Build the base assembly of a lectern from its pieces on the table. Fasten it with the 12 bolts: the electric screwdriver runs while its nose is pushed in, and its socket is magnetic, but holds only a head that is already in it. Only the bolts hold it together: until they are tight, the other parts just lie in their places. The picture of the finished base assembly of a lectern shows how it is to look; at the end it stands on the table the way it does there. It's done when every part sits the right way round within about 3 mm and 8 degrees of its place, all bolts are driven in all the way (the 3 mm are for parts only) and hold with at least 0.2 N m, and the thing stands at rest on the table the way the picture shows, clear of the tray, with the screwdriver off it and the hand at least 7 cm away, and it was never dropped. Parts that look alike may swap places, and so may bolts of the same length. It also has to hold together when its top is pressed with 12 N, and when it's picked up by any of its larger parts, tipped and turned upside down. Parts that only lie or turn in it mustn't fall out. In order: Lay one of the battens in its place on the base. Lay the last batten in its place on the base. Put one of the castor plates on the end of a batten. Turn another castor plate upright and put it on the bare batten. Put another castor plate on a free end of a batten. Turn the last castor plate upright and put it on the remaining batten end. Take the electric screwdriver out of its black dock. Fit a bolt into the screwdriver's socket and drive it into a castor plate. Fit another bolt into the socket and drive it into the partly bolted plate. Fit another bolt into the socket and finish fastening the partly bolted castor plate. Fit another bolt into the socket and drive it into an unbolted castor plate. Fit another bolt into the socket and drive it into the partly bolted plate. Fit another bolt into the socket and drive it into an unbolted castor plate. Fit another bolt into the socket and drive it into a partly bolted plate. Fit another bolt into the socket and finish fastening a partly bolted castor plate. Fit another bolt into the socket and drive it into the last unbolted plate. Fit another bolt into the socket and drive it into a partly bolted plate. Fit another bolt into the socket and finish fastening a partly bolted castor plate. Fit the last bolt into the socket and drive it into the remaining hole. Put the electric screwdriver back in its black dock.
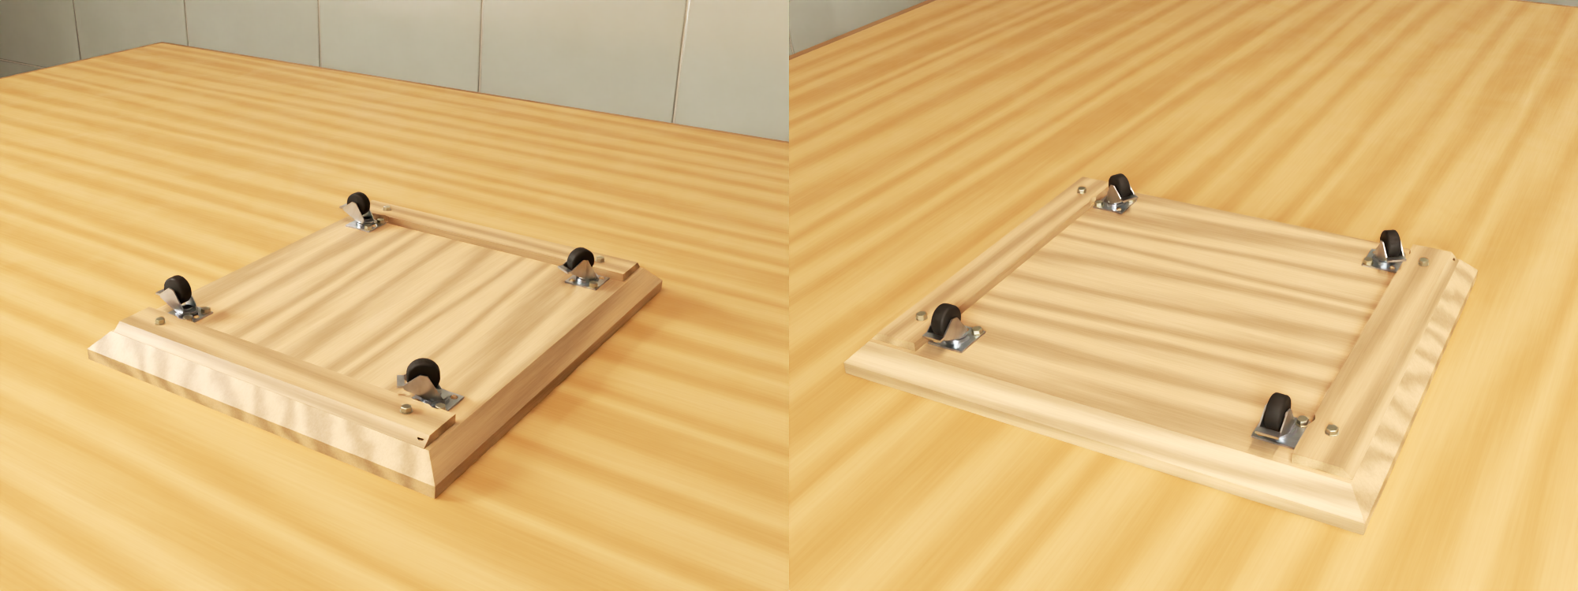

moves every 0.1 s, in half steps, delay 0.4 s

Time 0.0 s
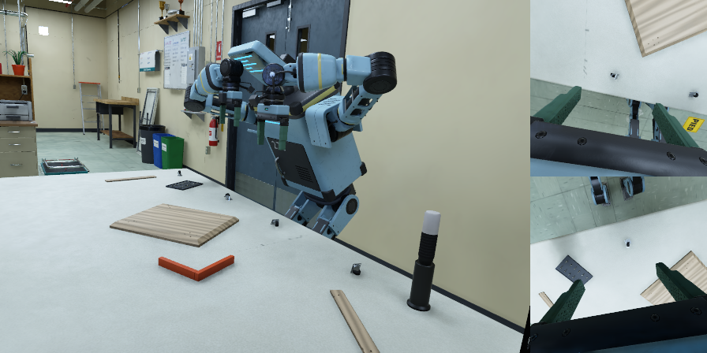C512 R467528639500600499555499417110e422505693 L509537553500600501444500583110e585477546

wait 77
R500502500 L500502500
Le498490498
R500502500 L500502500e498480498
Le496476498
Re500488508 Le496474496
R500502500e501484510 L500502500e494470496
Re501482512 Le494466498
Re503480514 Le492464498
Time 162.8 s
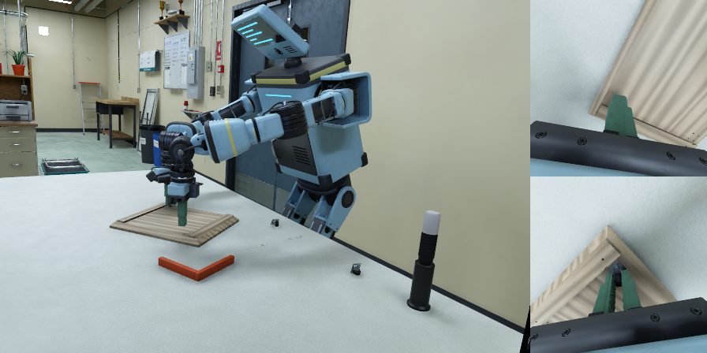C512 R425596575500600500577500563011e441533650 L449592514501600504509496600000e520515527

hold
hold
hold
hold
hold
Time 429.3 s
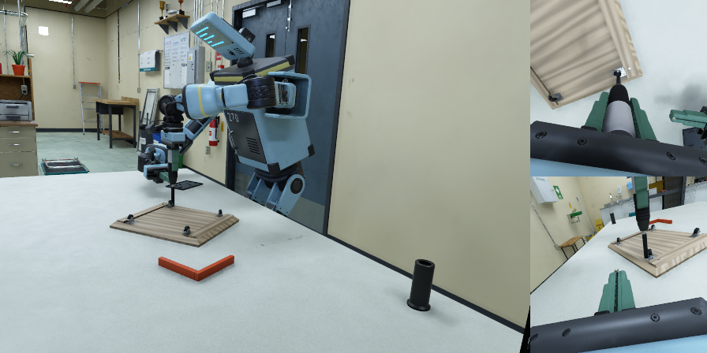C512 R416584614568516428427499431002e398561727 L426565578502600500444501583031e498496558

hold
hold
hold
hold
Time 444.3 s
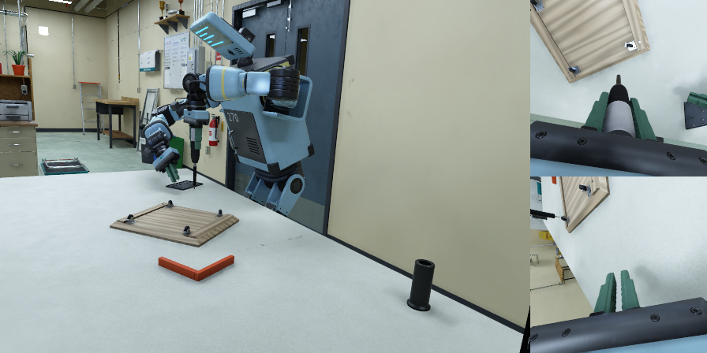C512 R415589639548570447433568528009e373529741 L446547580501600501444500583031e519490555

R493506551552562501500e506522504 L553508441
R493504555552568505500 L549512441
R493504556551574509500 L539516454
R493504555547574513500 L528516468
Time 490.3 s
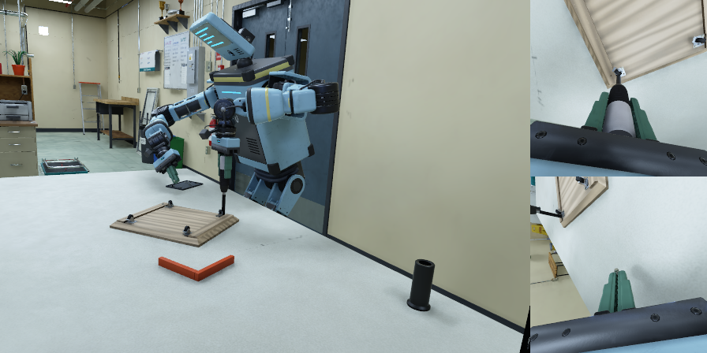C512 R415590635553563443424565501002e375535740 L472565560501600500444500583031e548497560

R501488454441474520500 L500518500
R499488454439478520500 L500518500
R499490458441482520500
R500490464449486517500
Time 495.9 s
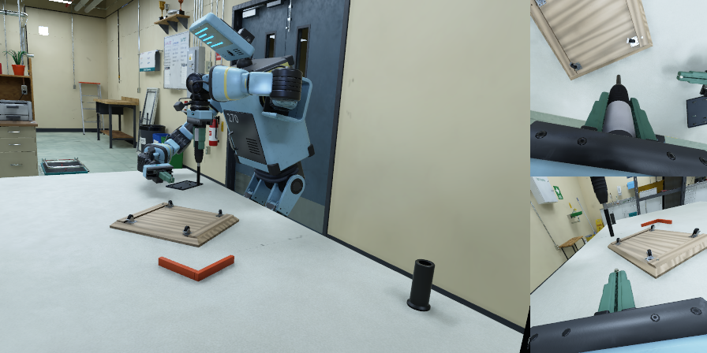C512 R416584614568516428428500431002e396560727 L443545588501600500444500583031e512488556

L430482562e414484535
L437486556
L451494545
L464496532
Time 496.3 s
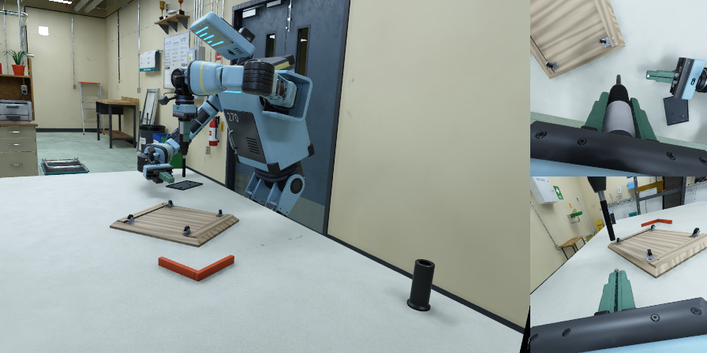C512 R416584614568516428428500431002e397559727 L426541603501600500444500583031e491485561

L481504517
L492504506
hold
hold
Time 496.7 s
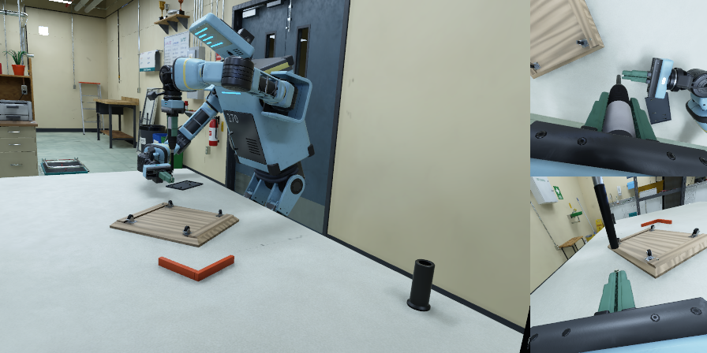C512 R416584614568516428428500431002e396560727 L415540613501600500444501583031e477483568

hold
hold
hold
hold
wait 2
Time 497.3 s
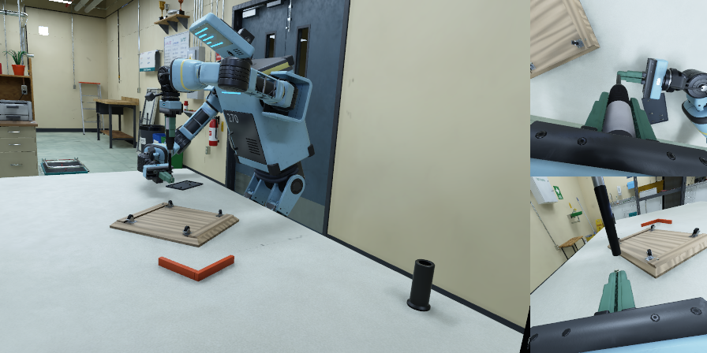C512 R416584614568516428428500431002e396560727 L414541614501600500444500583031e476484568

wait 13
L504502502
L508510506
L510516505
L506518504
L502516502
L500512500
L498508498
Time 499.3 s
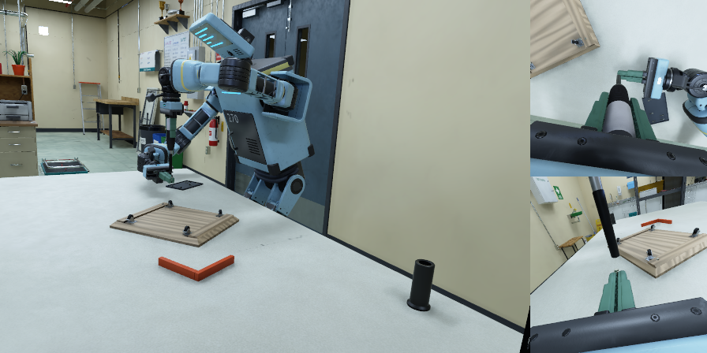C512 R416584614568516428428500431002e396560727 L415542614501600500444500583031e477485568

L498506496
L500506498
L506504500
L506502504e502494502
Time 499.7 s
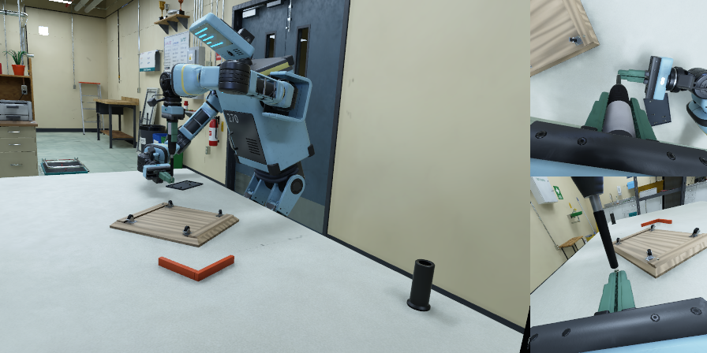C512 R416584614568516428428500431002e396560727 L416546615501600500444500583031e477486568

L500502506
L496502504
L496506500
L498500498
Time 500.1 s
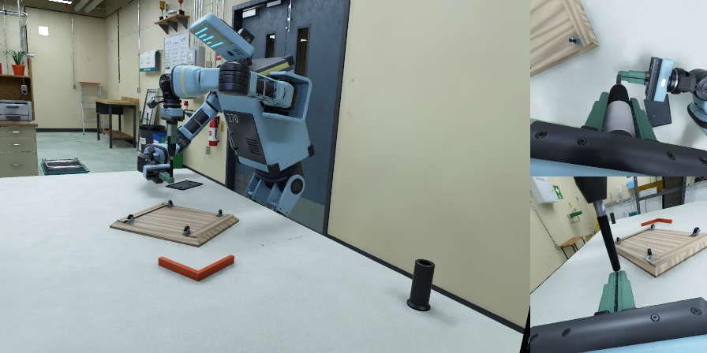C512 R416584614568516429428500431002e397560727 L416547614500600500444500583031e477487567

L502502498
R500496500
L502504502
L500508502
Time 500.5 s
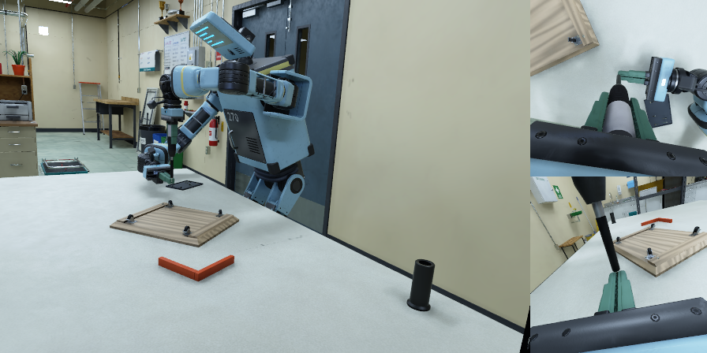C512 R416584614568516428427500431002e397559727 L415547615501600500444501583031e476486568

L500516502500502500500
R500496500496500496500 L500516500
R502494500489500491500 L502512500
R502492498485500487500
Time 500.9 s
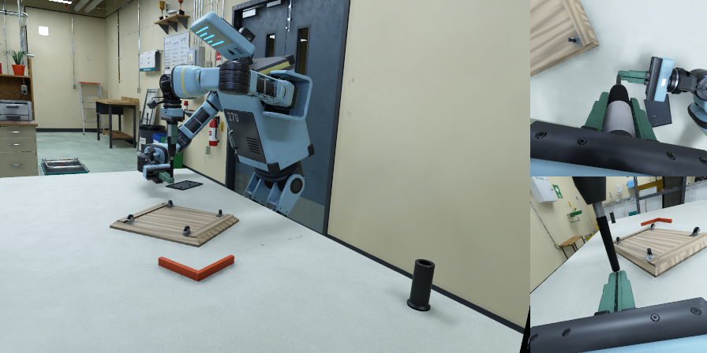C512 R416584614568517429428500431002e397559727 L416547615501600500444500583031e477486568

R502494498485500487500
L502504502
R500496500496498496500 L500498502
R500496500
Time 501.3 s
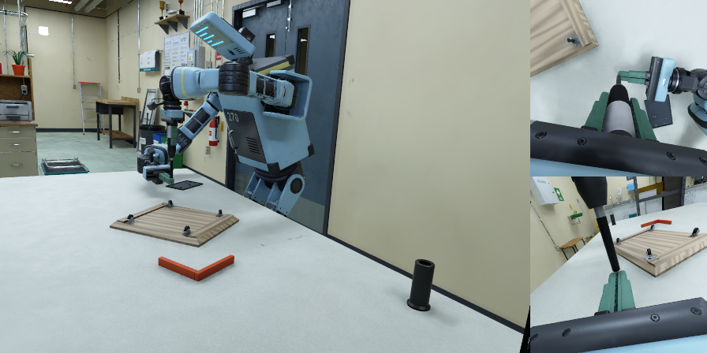C512 R416584614568511428427500431002e400561726 L416549615501600500445500583031e476487568

hold
L502504500
hold
hold
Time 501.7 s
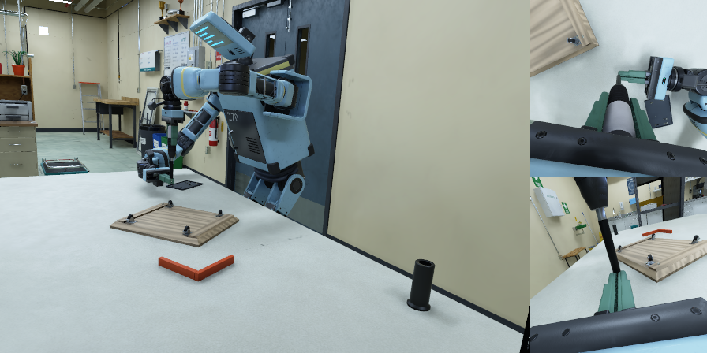C512 R416584614569504428428500431001e401562724 L415548615500600500445501583031e476487568

hold
hold
hold
hold
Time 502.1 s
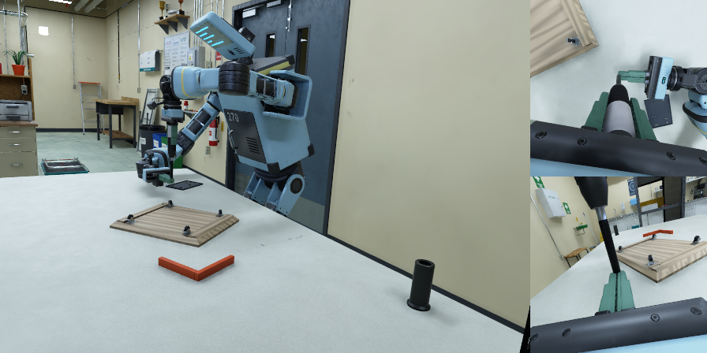C512 R416584614569504428428500431001e401562724 L416548615501600500445500583031e477487568

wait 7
R500498500498500500514
R500498500498500500511
hold
hold
L500498502
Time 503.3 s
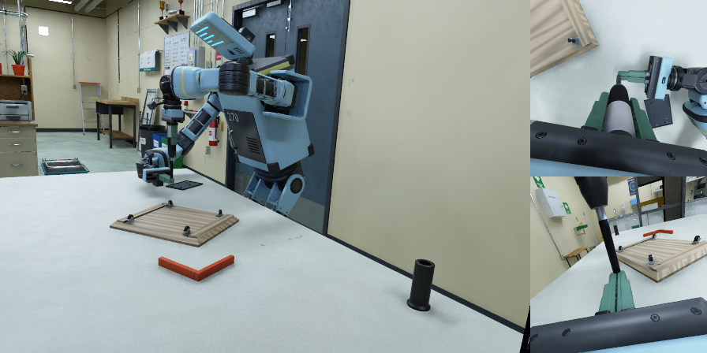C512 R416584614569504428428499431004e401562724 L415548615501600500445500583031e477487568

L500492502
L500482500
L500470500
L500466498
L500474498
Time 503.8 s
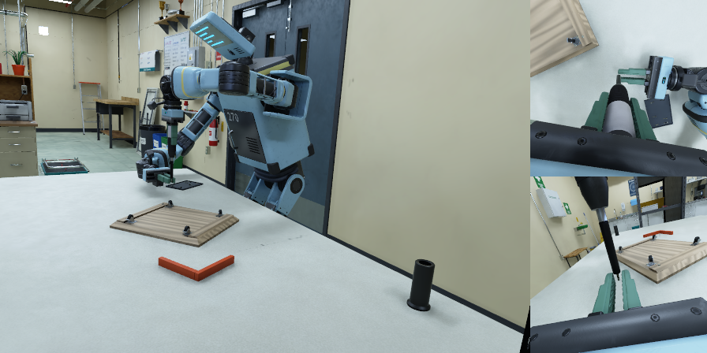C512 R416584614569504428428499431012e401562724 L416548615501600500445500583031e476487568

L500486500
L500494500
hold
hold
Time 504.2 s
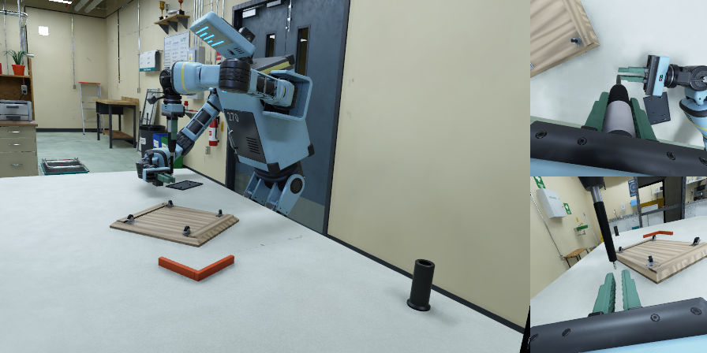C512 R416584614569504428428499431012e401562724 L416542615501600500445500583031e477484568

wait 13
R502500500502500500503
R502500504508502498500 L504498494
R503502510516502495500 L507498484
R503506522531504490496 L514500465
R506506532549508485500 L521502447e541498478
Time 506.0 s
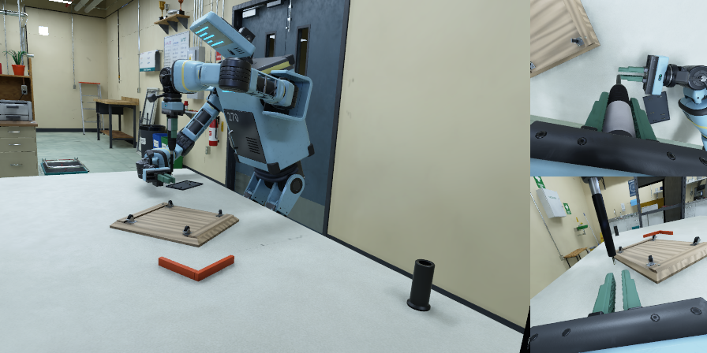C512 R416584614569504428428500431012e401562724 L416542614501600500445500583031e477484568

R508506542561512482500e435456556 L526504432
R511508547567516480500 L528504424
R511508549567520478500 L526504424
R511510547565524480500 L526506428
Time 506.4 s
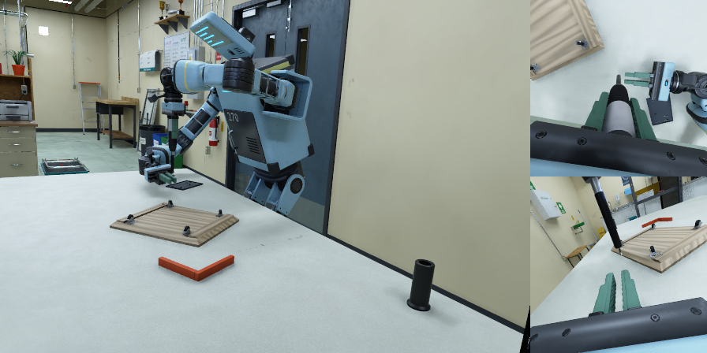C512 R417585618567516428426521436011e396559732 L418542607501600500445500583031e483484565

R509508546561526482500 L526506434
R507506544557526485500e448414501 L526506436
R506508542553528487500 L524504440
R506508538551530487500 L523504443e538500492
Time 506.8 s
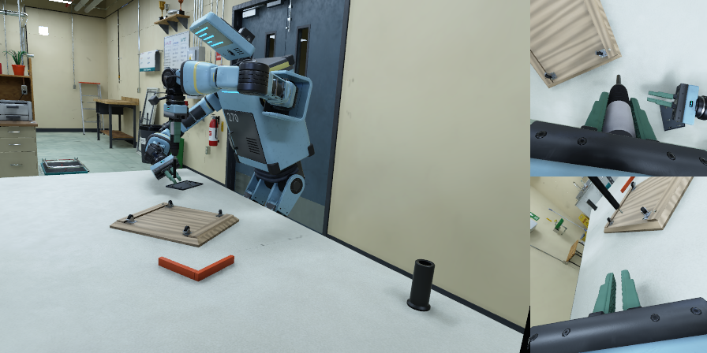C512 R419587629561542433424556467011e382545740 L424543591501600501445500583031e495487559

R508508538549532489500 L521504445
R506504536546532491500 L521502445
R506504536542532494500e490472497 L523504447
R506504538542536494500e501508510 L523502445
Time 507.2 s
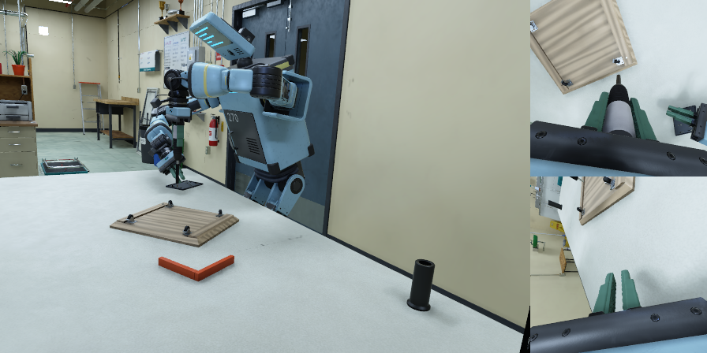C512 R421588638553562442428569509011e372527739 L430545578501600501445500584031e504488557

R509506544546542495500e507532520 L524502440
R507506546548548497500e513540515 L528502434
R507508552550558499500e517544511 L532504426
R507506558552566503500 L533504416
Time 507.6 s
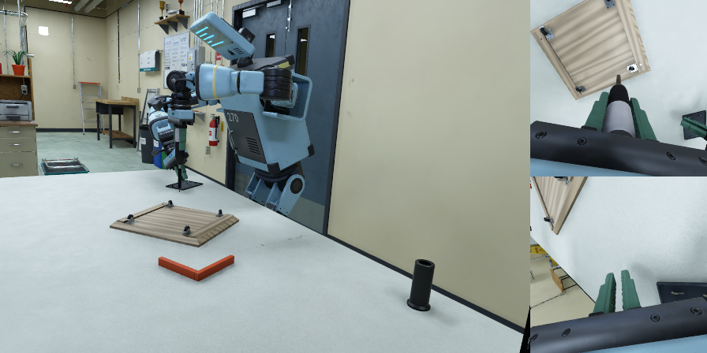C512 R422590646543577452439564547011e370521739 L435546566501600501445500583031e511490556

R510504562553572507500 L533504412
R510504564549576511500 L533504408e518500499
R510506560543572513500 L533504408
R507510554537564514500 L535504410
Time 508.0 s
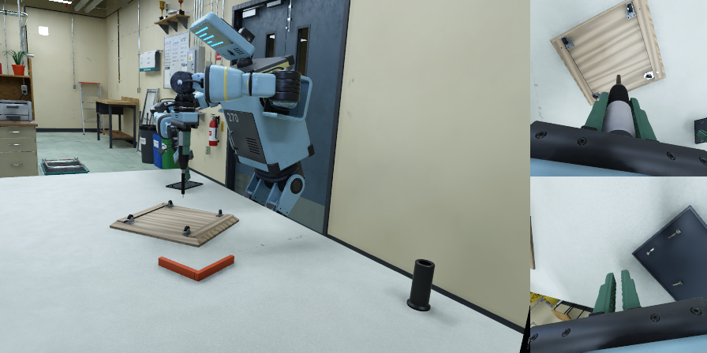C512 R424591657526591469469538587011e372528741 L442547550501600501445500583031e518491555

R505512542527550512500 L533508416
R504518530519534511500 L529514422
R503518518510520507500 L522514439
R500514508504508502500 L517516457
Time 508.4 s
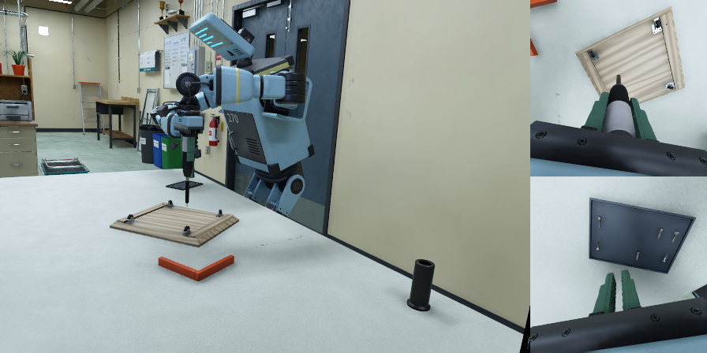C512 R425592670506599491518508598011e374532735 L449548530500600501445499584031e522492555

R500510504502502500500 L511516475
L505512490e496498500
L502508498
hold
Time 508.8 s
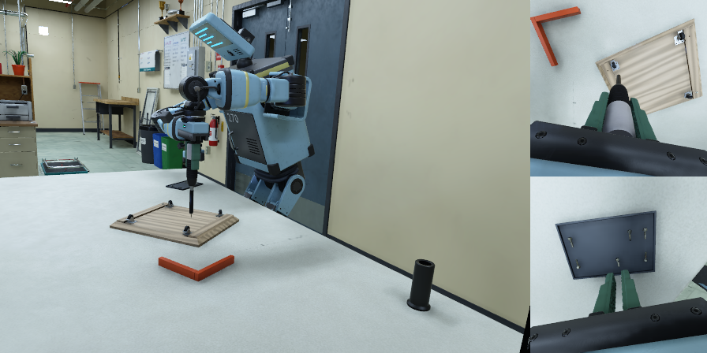C512 R426595674500600499535501594011e376536733 L455552516500600501445499584031e521494555

hold
L498496500
hold
hold
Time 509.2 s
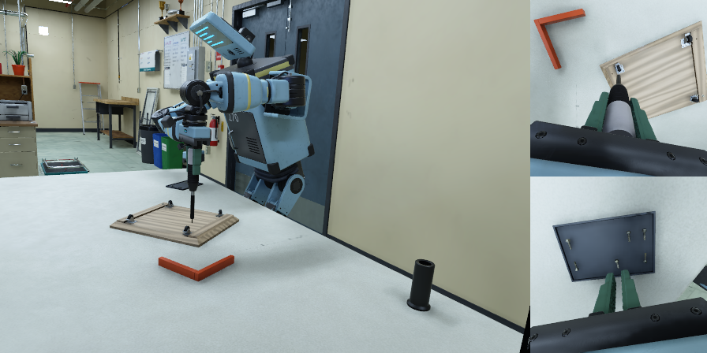C512 R426596674500600500535500594011e376535733 L455554515501600501445500583031e521494555

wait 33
R500502500
R498506500 L502504500
R496512500500502500500 L502510500
R494518502 L502520502
R496522502500502500500 L502524502
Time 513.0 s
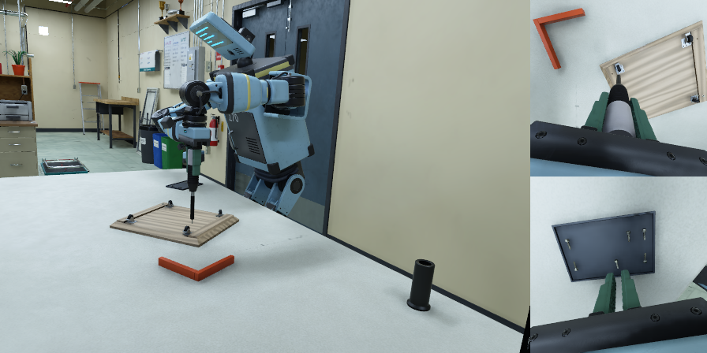C512 R426596674500600500535500594011e376535733 L455554515500600501445500583031e521494555

R498522502500502500500 L500524502
R498518500 L500520500
R498514500 L500514500
R500510500 L500506500
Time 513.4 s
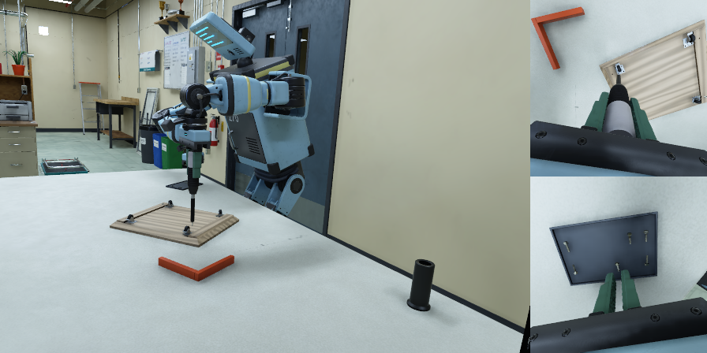C512 R425599675500600500536500593011e377537735 L455558515501600501445500583031e521496555

L500502502
L498502502
hold
hold
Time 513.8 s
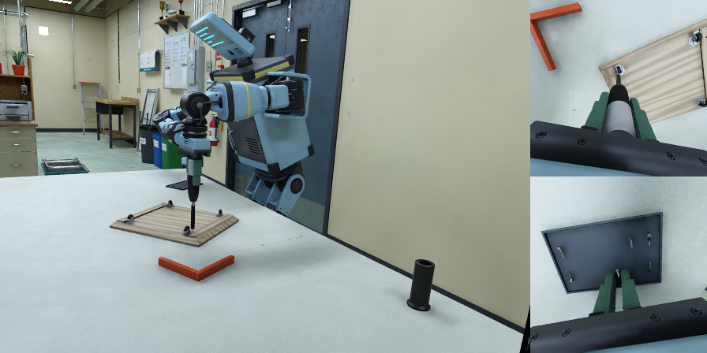C512 R424602674500600500536500593011e377538735 L456562515500600501445500583031e521497555

R500506500500500500489 L500498500
hold
hold
hold
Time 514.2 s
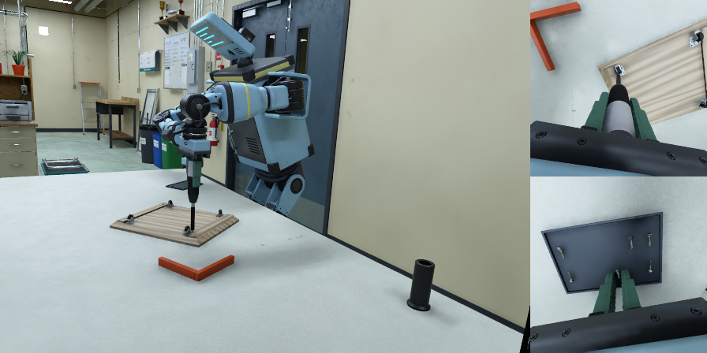C512 R424602674500600500536500593011e377538735 L455562515501600501445500583031e520497555

hold
hold
hold
hold
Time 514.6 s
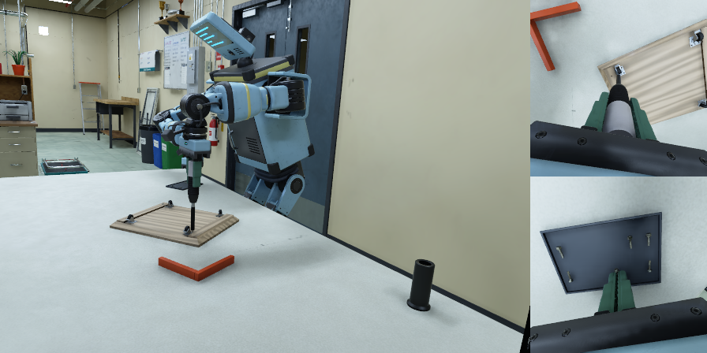C512 R425602675500600500536500593002e377538735 L456562515501600501445500583031e520497555

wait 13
R500502500 L500502500
R500496498 L498506500
R500486496498496498500 L498510500
R500476492494490496500 L500512502
R497474484490478495500 L500516502
R496478472485466491500 L500520500
R496484462479456487500e487476509
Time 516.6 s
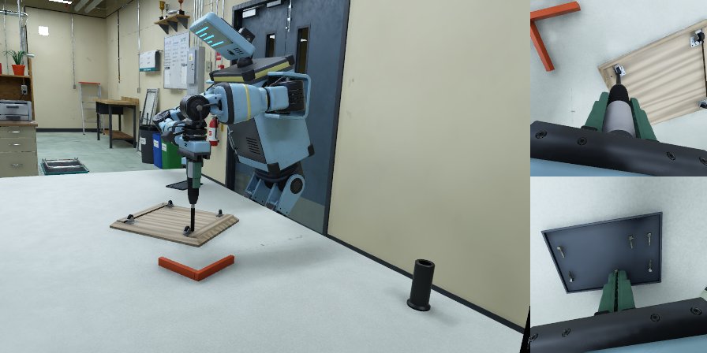C512 R425601674500600499535501594002e377537735 L455563515501600501445500583031e520497555

R495490456475448487500 L500514500
R493492452471442488500 L500514500
R493492450467442490500
R493492450463444492500
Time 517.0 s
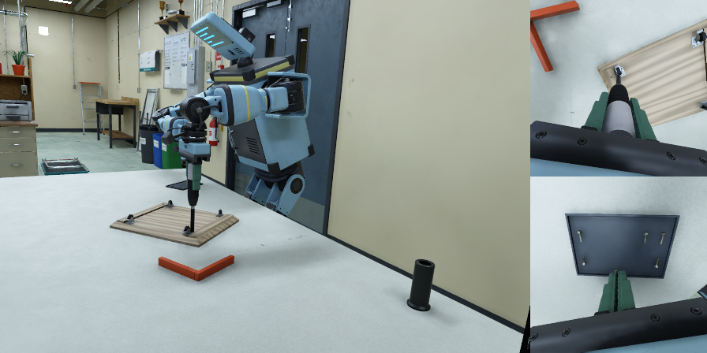C512 R424596669508599489512510599002e375533737 L456565515501600501445500583031e520498555

R493492450462444494500e495488510
R493492450460446498500
R495490450458448501500
R495490452456448503500 L500516500
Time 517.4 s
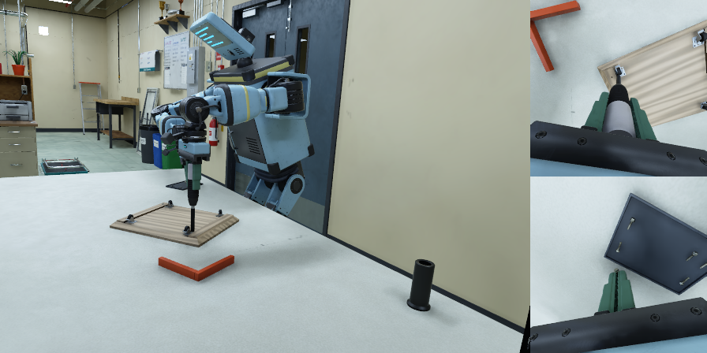C512 R423595659524593473472533590002e373531740 L455565515501600500445500583031e520498555

R491490452454450505500
R491490452452454507500 L500516500
R493488454452456507500 L500518500
R493488454450458509500
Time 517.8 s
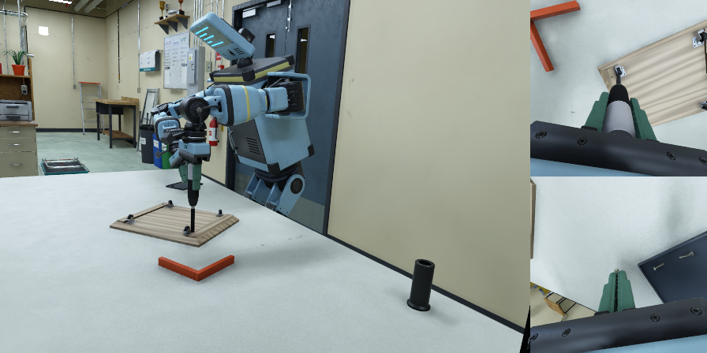C512 R422593648538582458441557558002e373530741 L455565515501600500445500583031e520498555

R493488452447460511500e524546501
R493490454445464515500e534560500
R493490454443466515500 L502518500
R493488452443468517500
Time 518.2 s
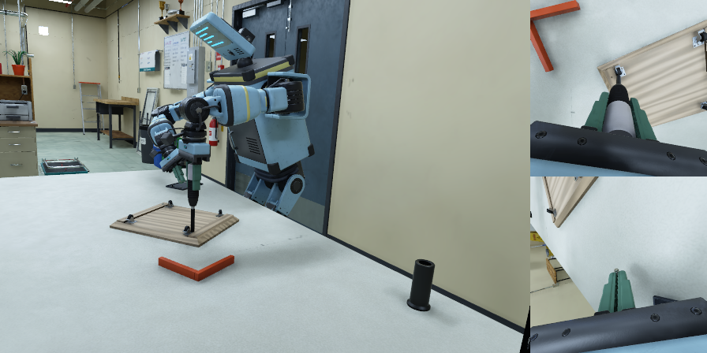C512 R420590638551567446426566513002e375533740 L455565515501600500445500583031e520498555

R493488452441472520500 L502518500
R493490452439476520500 L500518500
R491490454439478520500
R492490460443482519500 L500518500
